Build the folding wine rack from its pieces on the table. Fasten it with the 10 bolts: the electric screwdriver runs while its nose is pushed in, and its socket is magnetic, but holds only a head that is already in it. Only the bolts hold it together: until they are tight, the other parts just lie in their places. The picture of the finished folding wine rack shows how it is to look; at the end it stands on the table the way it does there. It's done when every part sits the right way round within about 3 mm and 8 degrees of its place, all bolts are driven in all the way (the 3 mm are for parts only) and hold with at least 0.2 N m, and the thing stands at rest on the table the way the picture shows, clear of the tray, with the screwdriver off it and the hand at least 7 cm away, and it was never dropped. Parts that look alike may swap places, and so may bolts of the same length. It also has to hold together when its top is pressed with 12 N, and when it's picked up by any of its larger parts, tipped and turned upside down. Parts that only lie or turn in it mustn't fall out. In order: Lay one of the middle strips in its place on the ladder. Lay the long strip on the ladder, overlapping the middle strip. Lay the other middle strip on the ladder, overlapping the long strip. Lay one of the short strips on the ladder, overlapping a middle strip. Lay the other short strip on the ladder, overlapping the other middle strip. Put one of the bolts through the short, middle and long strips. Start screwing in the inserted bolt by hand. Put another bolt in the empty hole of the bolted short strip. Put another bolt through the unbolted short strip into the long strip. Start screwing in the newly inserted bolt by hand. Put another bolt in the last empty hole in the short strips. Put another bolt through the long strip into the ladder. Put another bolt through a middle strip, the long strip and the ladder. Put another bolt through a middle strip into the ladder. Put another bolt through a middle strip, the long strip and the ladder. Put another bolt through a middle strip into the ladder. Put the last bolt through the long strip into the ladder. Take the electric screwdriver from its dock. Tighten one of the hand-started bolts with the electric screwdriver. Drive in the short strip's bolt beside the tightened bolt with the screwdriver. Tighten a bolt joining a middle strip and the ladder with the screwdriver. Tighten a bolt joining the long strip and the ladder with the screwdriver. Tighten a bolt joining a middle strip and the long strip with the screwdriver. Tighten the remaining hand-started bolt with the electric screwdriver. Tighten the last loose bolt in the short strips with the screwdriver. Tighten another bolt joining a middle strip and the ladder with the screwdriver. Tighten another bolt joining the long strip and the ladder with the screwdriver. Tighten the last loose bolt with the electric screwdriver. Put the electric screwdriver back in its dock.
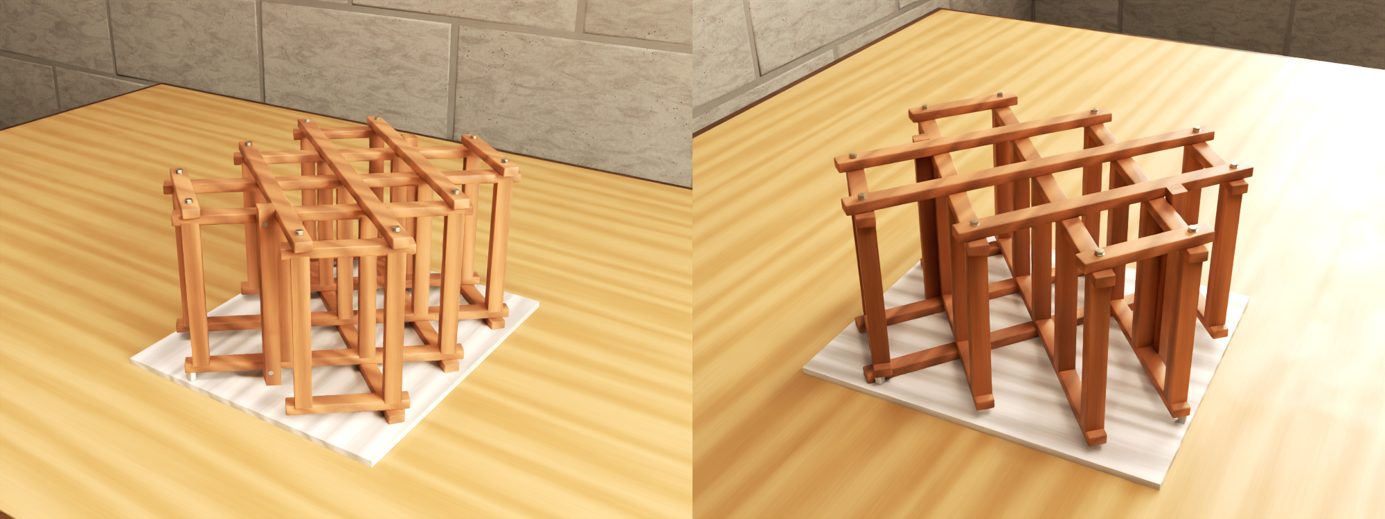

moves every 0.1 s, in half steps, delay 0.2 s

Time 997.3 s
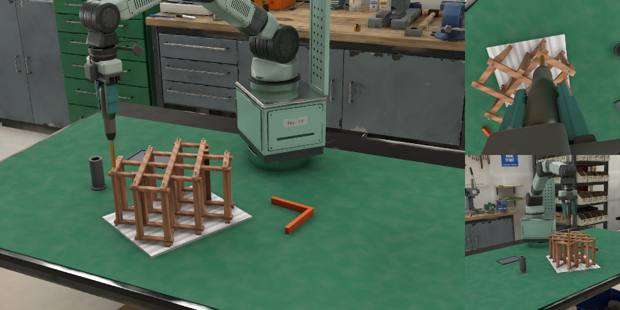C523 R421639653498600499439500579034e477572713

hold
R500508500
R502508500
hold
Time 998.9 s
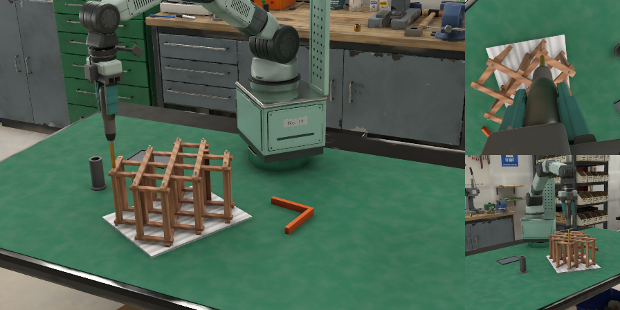C523 R421639654498600499439500579034e477572713

hold
R500508500
hold
hold
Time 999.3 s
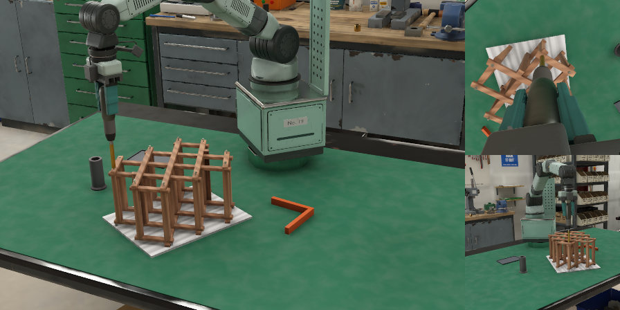C523 R421639654498600499439500579034e477572713

hold
hold
R500508500
hold
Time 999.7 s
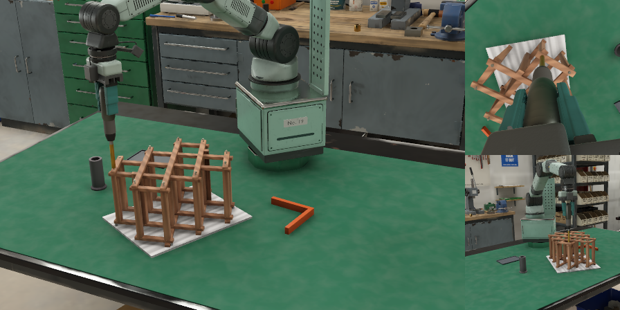C523 R421639654498600499439500579034e477572713

hold
hold
R500508500
hold
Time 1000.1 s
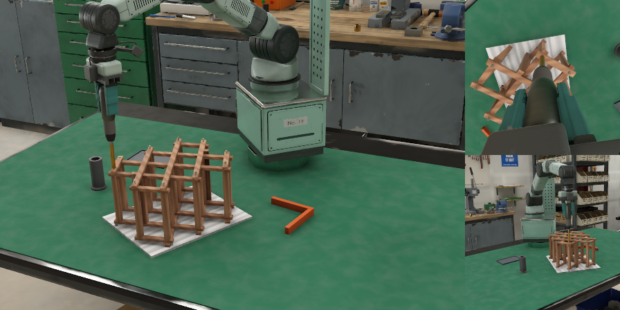C523 R421639654499600499439500579034e477572713

hold
hold
hold
R500508500
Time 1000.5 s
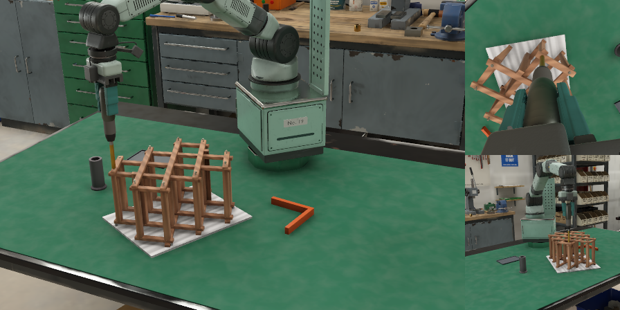C523 R421639654499600499439500579034e477572713

hold
hold
hold
R502508500
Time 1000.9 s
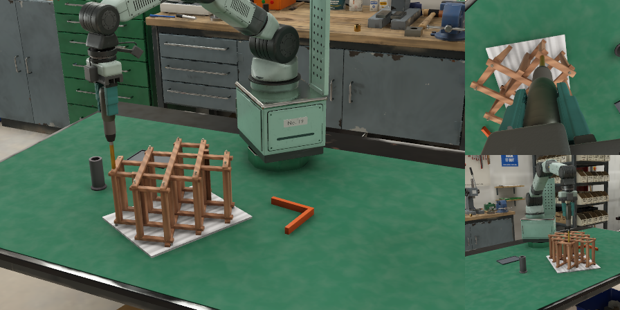C523 R421640654499600499439500579034e477572713

hold
R500508500
hold
hold
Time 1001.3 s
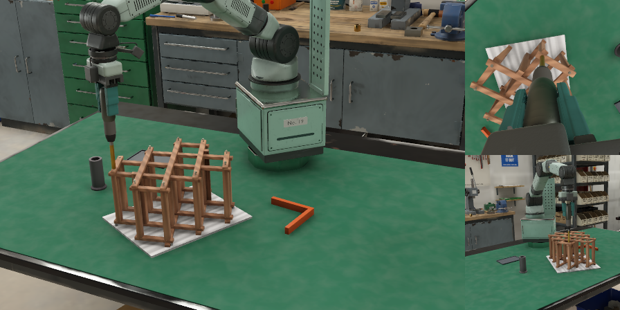C523 R421640654498600499439500579034e477572713

hold
hold
R500508500
hold
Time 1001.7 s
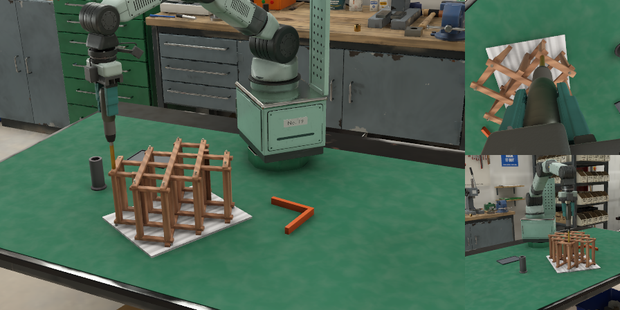C523 R421640654498600499439500579034e477572713

hold
hold
R500508500
hold
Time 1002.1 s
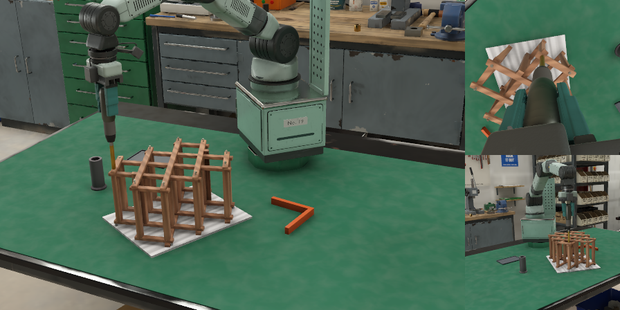C523 R421640654498600499439500579034e477572713

hold
hold
R500508500
hold
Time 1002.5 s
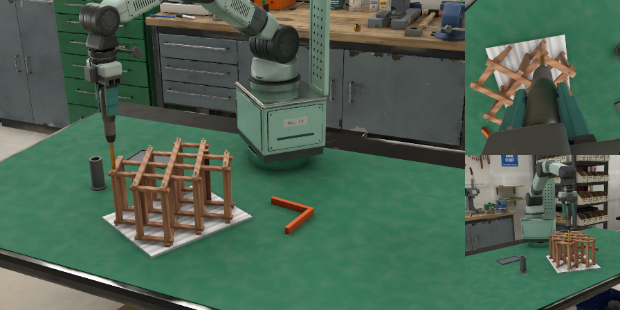C523 R421640654498600499439500579034e477572713

hold
R502508500
hold
hold
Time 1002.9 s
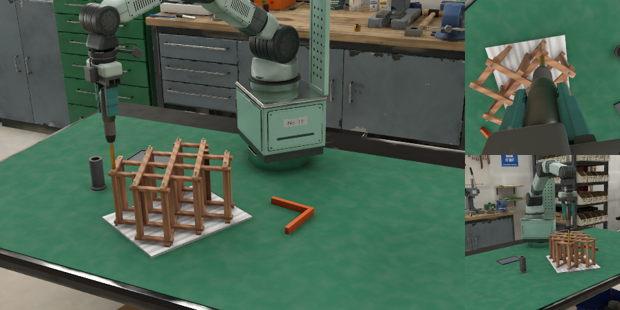C523 R421640654498600499438500579034e477572713

R500508500
hold
hold
hold
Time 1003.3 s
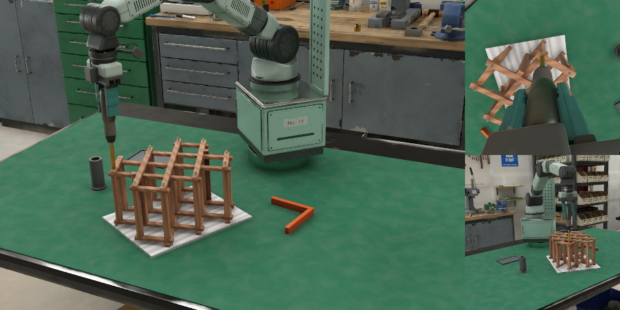C523 R421640654498600499438500579034e477572713

R500506500
R500500500
R502490500
R503470495
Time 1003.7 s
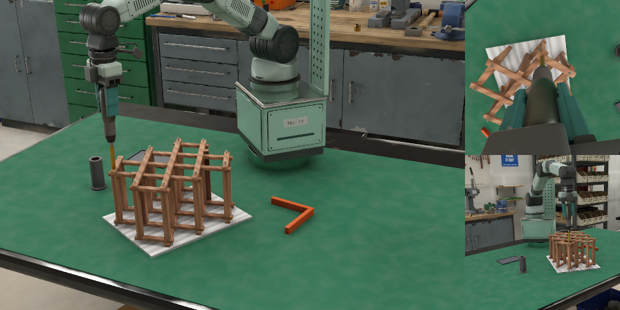C523 R421640654498600499439500579034e477572713

R508452486
R524458463
R540480438
R550492422502500500500
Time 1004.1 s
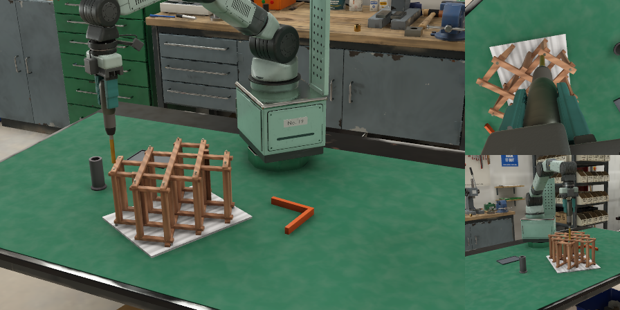C523 R422634652498600498439500579034e478572713

R548498423
R541502432500500498500
R533502446
R522506464
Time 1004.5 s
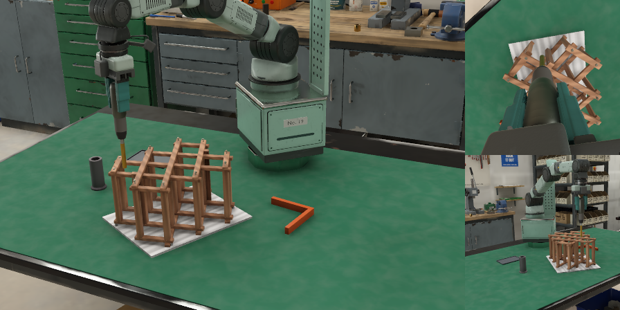C523 R432632637499600500439500579034e481581703

R511510482
hold
hold
R500498500
